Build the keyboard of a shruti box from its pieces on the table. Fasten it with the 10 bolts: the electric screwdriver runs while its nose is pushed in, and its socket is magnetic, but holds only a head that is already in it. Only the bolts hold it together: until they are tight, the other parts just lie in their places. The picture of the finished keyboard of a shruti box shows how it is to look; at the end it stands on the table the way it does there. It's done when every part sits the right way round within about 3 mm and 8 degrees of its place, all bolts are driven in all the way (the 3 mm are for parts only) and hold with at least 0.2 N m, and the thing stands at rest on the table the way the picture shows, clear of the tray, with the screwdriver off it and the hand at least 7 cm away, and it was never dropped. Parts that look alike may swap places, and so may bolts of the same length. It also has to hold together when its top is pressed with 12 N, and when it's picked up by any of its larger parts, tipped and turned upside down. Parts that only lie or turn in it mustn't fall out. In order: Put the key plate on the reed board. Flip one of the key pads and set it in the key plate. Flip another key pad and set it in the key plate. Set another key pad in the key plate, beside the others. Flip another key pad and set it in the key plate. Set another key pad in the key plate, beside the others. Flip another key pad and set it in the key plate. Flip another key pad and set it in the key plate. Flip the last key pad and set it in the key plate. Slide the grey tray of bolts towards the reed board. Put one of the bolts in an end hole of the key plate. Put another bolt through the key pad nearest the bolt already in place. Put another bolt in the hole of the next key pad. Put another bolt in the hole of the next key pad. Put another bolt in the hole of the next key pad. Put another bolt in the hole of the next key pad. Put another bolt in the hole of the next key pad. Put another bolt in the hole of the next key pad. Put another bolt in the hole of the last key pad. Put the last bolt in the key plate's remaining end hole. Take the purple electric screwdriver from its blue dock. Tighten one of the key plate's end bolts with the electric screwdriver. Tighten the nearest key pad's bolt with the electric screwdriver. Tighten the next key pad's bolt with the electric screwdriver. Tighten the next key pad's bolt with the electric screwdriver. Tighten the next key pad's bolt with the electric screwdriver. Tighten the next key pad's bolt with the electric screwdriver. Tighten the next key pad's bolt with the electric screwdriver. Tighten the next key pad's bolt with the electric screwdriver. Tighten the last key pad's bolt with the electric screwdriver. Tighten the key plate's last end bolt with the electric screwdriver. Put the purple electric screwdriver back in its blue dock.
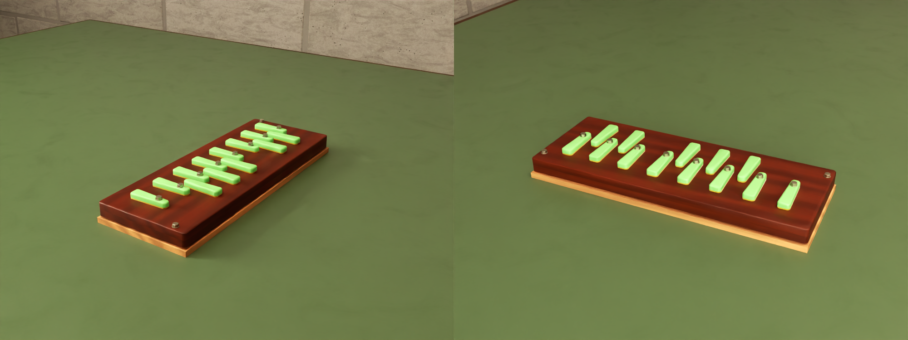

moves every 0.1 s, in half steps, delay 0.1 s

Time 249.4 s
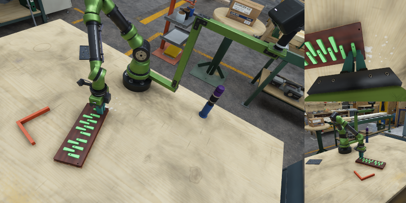C548 R469669375502600499522500598012e458562435

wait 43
R500502500500500500507
hold
hold
hold
hold
hold
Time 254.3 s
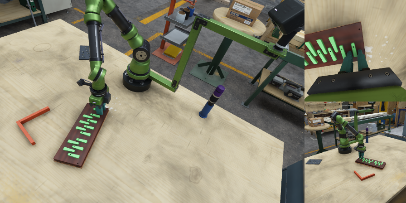C548 R469669375502600499522500598018e459561434

hold
R502500500
R500498502500502500500e512492497
R496490502500504500500
R486480507500510500540e527480511
R469474515500522500540e541470516
R449470524500536500540e549466518
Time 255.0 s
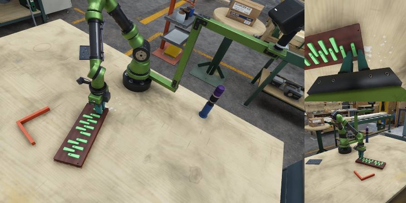C548 R467666376502600499528500596019e465556436

R436474537500546500540e559464513
R428478547500552500540e558468503
R424484554500554500540e546476500
R425490562500552500530e532486497
R429494567502548500500e524490497
